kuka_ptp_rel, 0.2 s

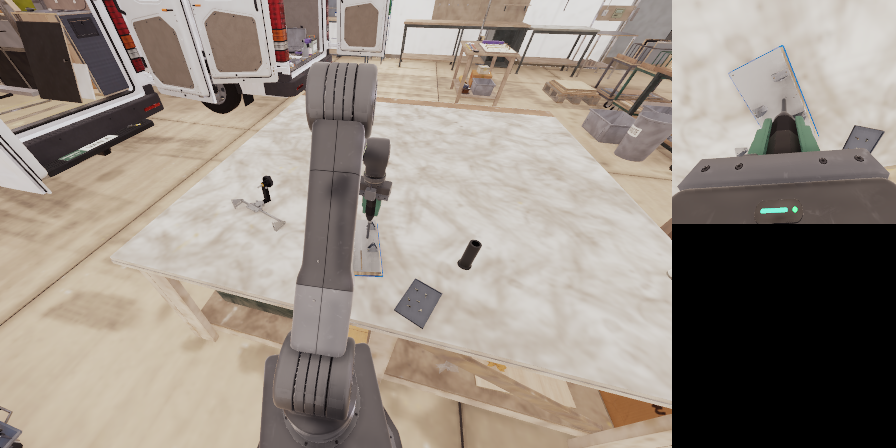R joints 17 45 75 0 60 -167, 575 -222 162, 0 0 -100, -49 -87 0, 32. Torso joints 449. Base. Camera -85 -12 736, 72 -10 -68, -13 -99 0

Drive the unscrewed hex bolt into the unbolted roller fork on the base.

PTP_REL {A1 -0.03, A2 -0.01, A3 -0.19, A4 0.00, A5 0.20, A6 0.03}
GRIP(0.0)
